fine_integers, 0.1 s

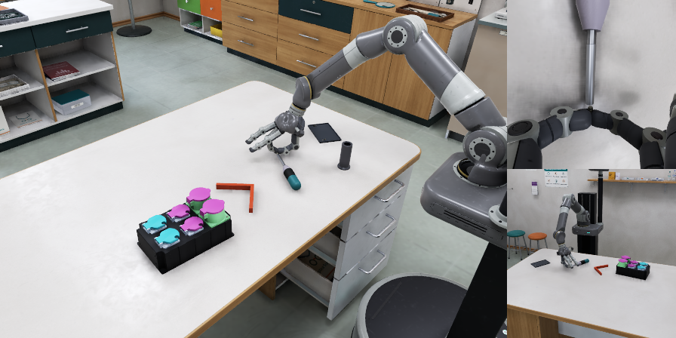R 739 96 21, 21 33 -92, 51 77 39, 0, tips 0 -11 157, 30 114 166, 0 7 159, -30 112 166. Base. Camera -129 1197 915, 55 -61 -57, -74 -67 1
73876,9551,2103,8507,28566,5885,0,0,-1109,15675,3034,11395,16605,0,684,15938,-3034,11227,16593,0,0,0

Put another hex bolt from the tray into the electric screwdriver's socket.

73537,9714,2072,8350,28467,6075,21,0,-998,15590,3034,11700,16379,0,680,15899,-3034,11284,16613,-2,0,1
